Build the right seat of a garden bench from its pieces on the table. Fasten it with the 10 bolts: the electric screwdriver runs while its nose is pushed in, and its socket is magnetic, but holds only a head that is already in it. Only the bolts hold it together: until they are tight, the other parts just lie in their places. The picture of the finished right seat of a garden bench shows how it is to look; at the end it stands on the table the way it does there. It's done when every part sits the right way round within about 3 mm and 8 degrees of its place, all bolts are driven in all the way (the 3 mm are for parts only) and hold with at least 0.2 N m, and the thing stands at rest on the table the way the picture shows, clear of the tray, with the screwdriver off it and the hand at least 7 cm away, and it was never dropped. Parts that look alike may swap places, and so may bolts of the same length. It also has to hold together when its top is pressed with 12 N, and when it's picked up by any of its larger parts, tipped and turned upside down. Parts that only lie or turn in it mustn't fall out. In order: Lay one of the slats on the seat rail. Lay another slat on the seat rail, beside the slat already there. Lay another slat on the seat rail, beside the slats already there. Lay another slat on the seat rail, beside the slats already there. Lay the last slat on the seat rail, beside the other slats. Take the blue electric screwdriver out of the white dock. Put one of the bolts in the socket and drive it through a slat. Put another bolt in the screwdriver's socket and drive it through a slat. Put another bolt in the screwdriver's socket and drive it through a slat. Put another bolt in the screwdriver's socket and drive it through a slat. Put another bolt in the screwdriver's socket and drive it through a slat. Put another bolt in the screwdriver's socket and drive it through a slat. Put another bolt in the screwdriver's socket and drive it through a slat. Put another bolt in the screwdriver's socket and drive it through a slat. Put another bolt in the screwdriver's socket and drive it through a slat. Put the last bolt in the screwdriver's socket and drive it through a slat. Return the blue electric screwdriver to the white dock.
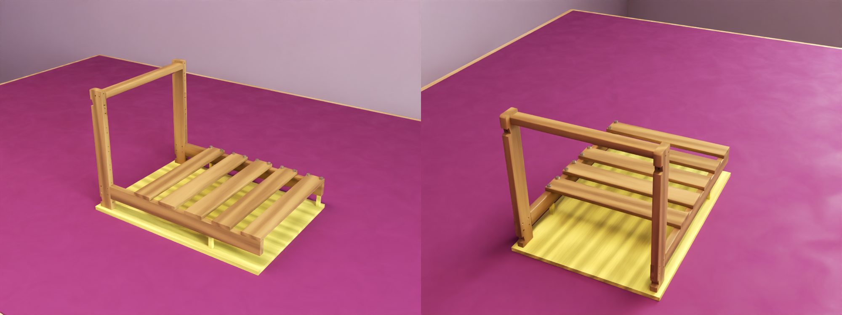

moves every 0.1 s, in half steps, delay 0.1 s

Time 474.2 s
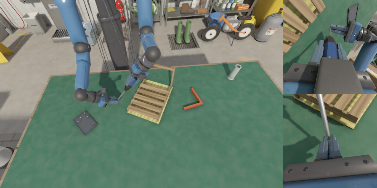C554 R445690373569569523532500405007e396630437 L469658381440577481427437476034e497630470

R492490499 L512488502499498497500
R485482493497500501500 L527480503497496495500
R480472485491496503500 L547470505497496491500
R476460477479492506500 L562458504497494484500
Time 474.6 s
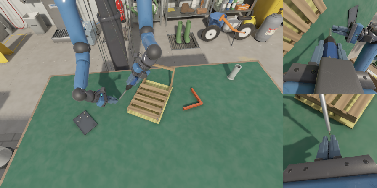C554 R444687372568569523532499405007e395630437 L472656381441578480426438475034e498630470

R475450468465484511500 L573448502495492477500
R472444463453478516500 L582444500494490473500
R475446462449476519500 L589444500495488471500
R476450464449472521500 L590448501493486470500
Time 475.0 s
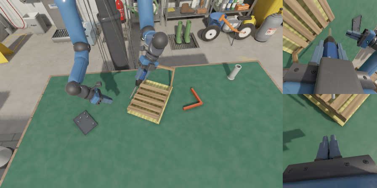C554 R438677365561579511543479412007e395631439 L487646381456586474418450472034e500629468

R479452463449470525500 L594454504492486468500
R478452465452470528500 L595460505492486468500
R477450467456470531500 L598462504490486467500
R477450467457470532500 L600464504490486467500
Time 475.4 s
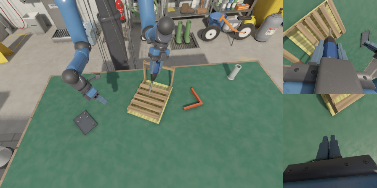C554 R433666357545589490566460437007e396631441 L508637382480592466412468465034e503628466

R476448464461468535500 L601468507493488470500
R476444464464470537500 L599472508498490474500
R476442464469472536500 L590478507499490478500
R479448470475476532500 L574482506499492483500
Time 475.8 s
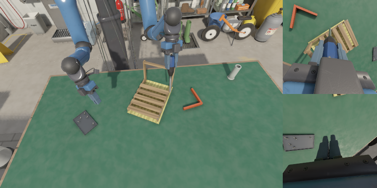C554 R428655349525592471588465467007e397631439 L530630384504592461410486458034e506627464

R484462478485486520500 L549486504499496489500
R490478486492492510500 L529490501498498493500
R494490494
R496498501499500502500
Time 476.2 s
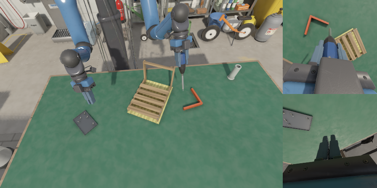C554 R424646344515591461596477483007e399630436 L542628384514591461411494455034e509626463

hold
L499496502
R502498501
R500490500 L500488500
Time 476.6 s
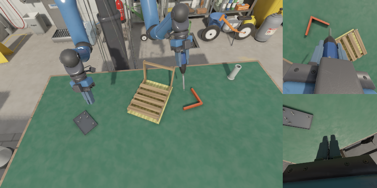C554 R424646344514591461596478483007e399630436 L542628384514591461411494455034e509626463

R500478500e499478502 L500474500e500478500
R499466502e499462504 L499462502e499462504
R499464502e499458504 L499462502e498460506
R499476504 L499474504
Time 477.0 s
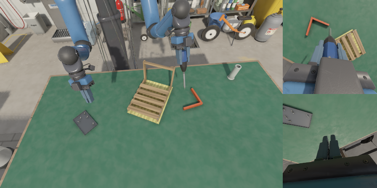C554 R424641344514591461596478483007e399626436 L542623384514591461411494455034e510622462

R499490502 L499488502
hold
hold
hold
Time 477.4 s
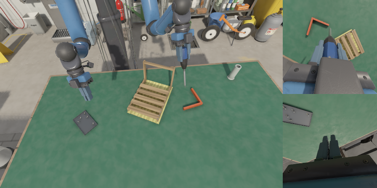C554 R424638344514591461596478483007e399623436 L542620384514591461411494455034e510619462

hold
hold
B499499506
B495495521
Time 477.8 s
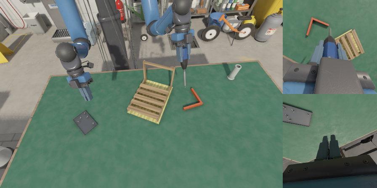C554 R424638344514591461596478483007e399623436 L542620384514591461411494455034e510619462

B491491538
B488488550
B487487555
B488488551
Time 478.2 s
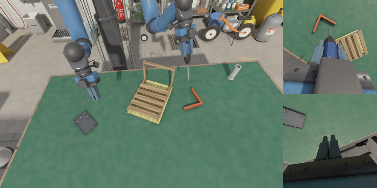C554 R436639345518591463597478493007e401623434 L549620397518591462416494446034e509619472

B491491539
B495495522
hold
hold
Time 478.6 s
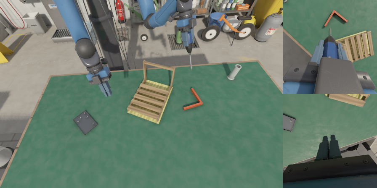C554 R448638349522591465597478505007e404623433 L554619415522591464423494436034e506619483

hold
hold
hold
hold
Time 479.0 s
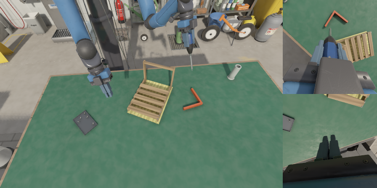C554 R449639348522591465597478505007e404623433 L555620414522591465423494436034e506619483

hold
hold
hold
hold
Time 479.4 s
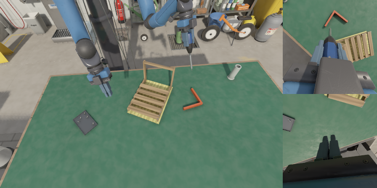C554 R448638349522591465597478505007e404623433 L555620414522591465423494436034e506619483

hold
hold
hold
hold
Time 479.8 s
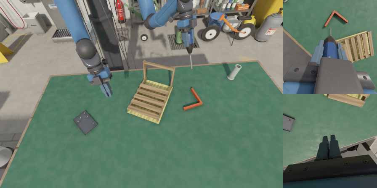C554 R448638349522591465597478505007e404623433 L555620414522591465423494436034e506619483

hold
hold
hold
hold
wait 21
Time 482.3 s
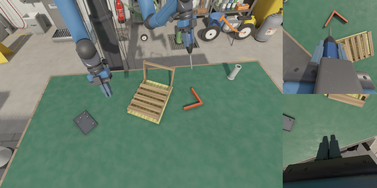C554 R448638349522591465597478505007e404623433 L555620414522591465423494436034e506619483

hold
hold
hold
hold
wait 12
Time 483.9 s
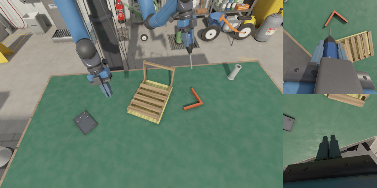C554 R448638349522591465597478505007e404623433 L555620414522591465423494436034e506619483

hold
hold
hold
hold
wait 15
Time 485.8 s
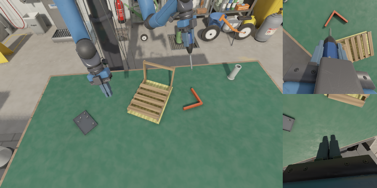C554 R448638349522591465597478505007e404623433 L555620414522591465423494436034e506619483

hold
hold
hold
hold
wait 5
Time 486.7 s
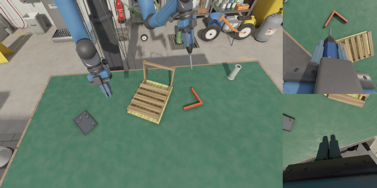C554 R448638349522591465597478505007e404623433 L555620414522591465423494436034e506619483

hold
hold
hold
hold
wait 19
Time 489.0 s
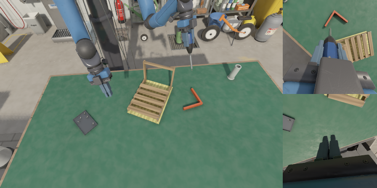C554 R448638349522591465597478505007e404623433 L555620414522591465423494436034e506619483

hold
hold
hold
hold
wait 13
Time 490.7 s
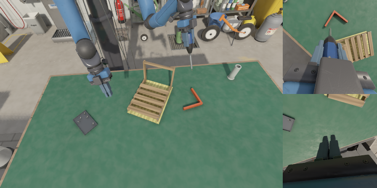C554 R448638349522591465597478505007e404623433 L555620414522591465423494436034e506619483

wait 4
R496502500500502500504 L497500498
R488508500503506499500 L490506489502502501500
R475518499507512500500 L480516476508506502500
R457532497511522502500 L465528458514510504500
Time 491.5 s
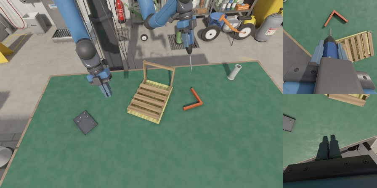C554 R447639348521591465598478503012e404623433 L554621413522591465423494437034e506619483

R442542495515534502500 L455538444520514505500
R433548494518546502500 L447544437522518506500
R431550493518552504500 L443546437523522509500
R432548496517556506500 L441548436526522511500
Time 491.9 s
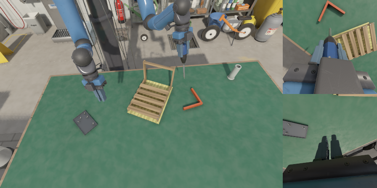C554 R436648348512595471595480476011e401624433 L545629402515596477417500444034e504616474

R435542495516556508500 L443546439527520514500
R438540497515556509500 L449542450526516516500
R440540498513556510500 L461536464520512513500
R440538498510556511500 L480528483511506505500
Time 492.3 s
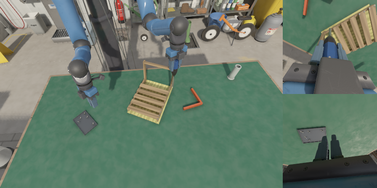C554 R421658346497598482577491437011e400623431 L532640389503600496409501458034e504609461

R440536498509556512500 L493518496
R439536500505556515500 L499506502
R439540500504556516500
R438540497503554518500
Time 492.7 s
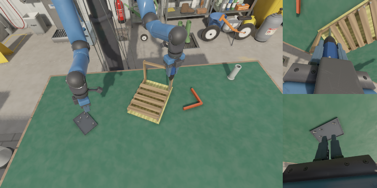C554 R408667346482598494543502410011e399622427 L530645386501600501408501460034e504607458

R437542496500554519500
R436546498497554520500
R433548499496552521500
R431548498495548523500
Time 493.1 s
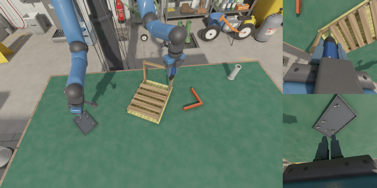C554 R394677345468595505501506400011e399620421 L530645386501600501408501460034e504607458

R441548497496538518500
R458548496495524511500
R474542496496512507500
R489532498498506503500
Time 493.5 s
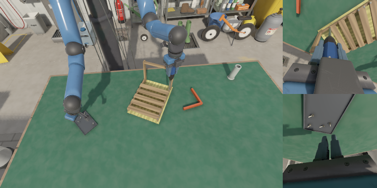C554 R381689345458590514472502404011e397616414 L530645386501600501408501460034e504607458

R498518499
R502506501
hold
hold
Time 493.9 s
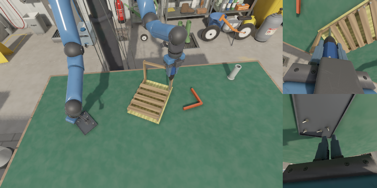C554 R380693344457589515469501405011e397615411 L530645386501600501408501460034e504607458

R499500502
hold
hold
hold
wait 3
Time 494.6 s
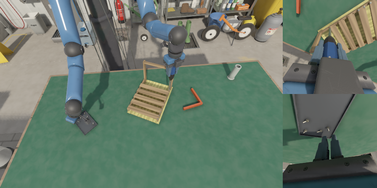C554 R380693344457589514469501405011e397615411 L530645386501600501408501460034e504607458

hold
hold
hold
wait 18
R500500500500500500503
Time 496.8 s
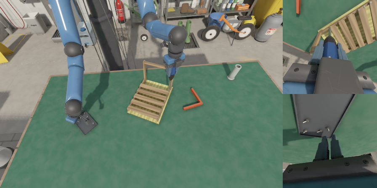C554 R380693344457589514469501405011e397615412 L530645386501600501408501460034e504607458

R500506500
R500510500
R500510500
R501508498500500500497
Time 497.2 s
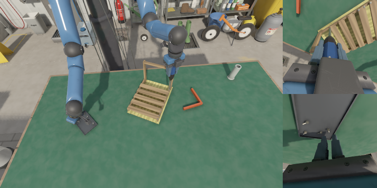C554 R380695344457589515469501405014e397615411 L530645386501600501408501460034e504607458

R500510500
R499510502
R498510503
R497508501498500499500
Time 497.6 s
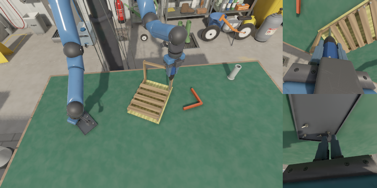C554 R380697344457589515469501405011e397614409 L530645386501600501408501460034e504607458

R496508502
R498506503
R499504502
R500504500500500500503
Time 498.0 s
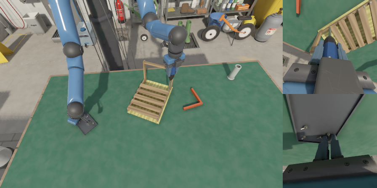C554 R379699345457589514469501405011e397614409 L530645386501600501408501460034e504607458

R499504502
R499504502
R499506502
R499508502500500500497
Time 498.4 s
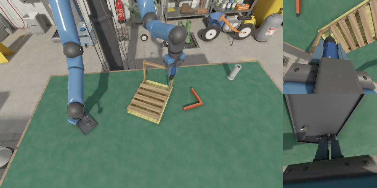C554 R380699345457589514469501405014e397613409 L530645386501600501408501460034e504607458

R498500499500500500497
hold
hold
hold
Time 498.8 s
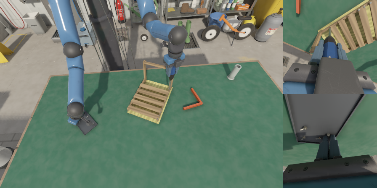C554 R379699344457589514469501405011e397614409 L530645386501600501408501460034e504607458

hold
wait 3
R499500502500500500503
R499500502500500500503
R499500502500500500503
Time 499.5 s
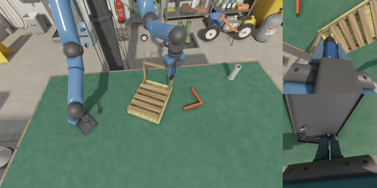C554 R379699345457589514469500405011e397614409 L530645386501600501408501460034e504607458

R500500500500500500503
R500500500500500500497
hold
hold
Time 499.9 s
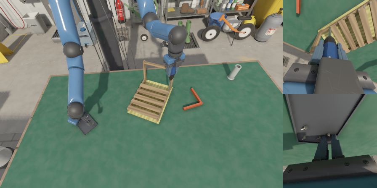C554 R379699345457589514469500405013e397614409 L530645386501600501408501460034e504607458

hold
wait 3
R500500500500500500503
R499500502500500500503 L499500502
R499500502500500500503 L497508501
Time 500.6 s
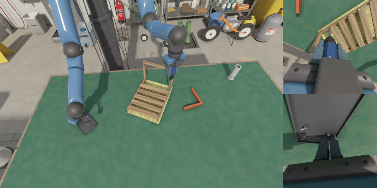C554 R379699345457589514469500405010e397613409 L530645386501600501408501460034e504607458

R499500502500500500503 L497514501
R499500502500500500503 L496512502
R500500500500500500497 L497508501
L497506501
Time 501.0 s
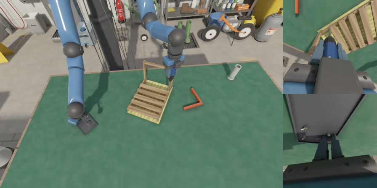C554 R380699345457589514469500405013e397614409 L529648386501600501408501460034e503607459

L499506502
R499500502501500498497
R499500502500500500497 L500498500
hold
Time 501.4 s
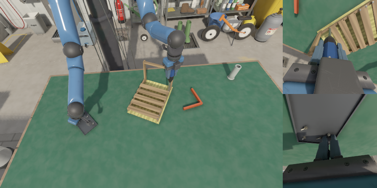C554 R380699345457589515469501405009e397614409 L529650386501600501408501460034e503608460

R500500500500498500497
hold
R502500501499500495500
R504502500496500488500
